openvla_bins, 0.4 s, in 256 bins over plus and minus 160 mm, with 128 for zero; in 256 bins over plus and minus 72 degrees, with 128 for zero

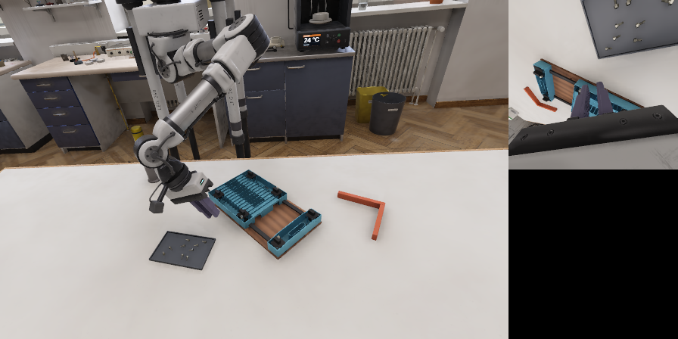R -112 112 710, 51 68 52, -82 21 54, 14. Base. Camera 573, -8 -81 -58

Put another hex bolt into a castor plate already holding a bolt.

88 139 130 85 107 111 33 128 128 128
